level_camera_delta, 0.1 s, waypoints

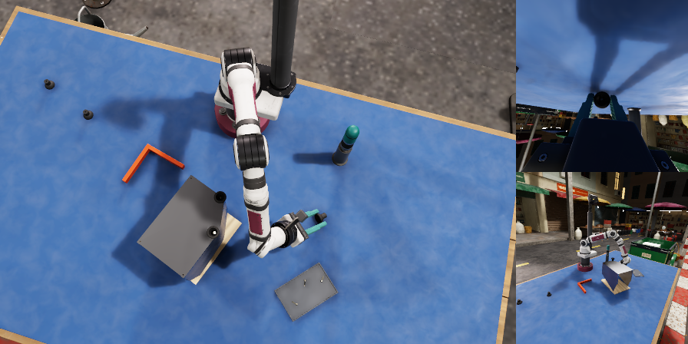R 158 1290 267, 67 64 38, -50 1 86, 30. Camera 1307, -1 95 30, 100 1 0

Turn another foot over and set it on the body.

R500500500500500500495
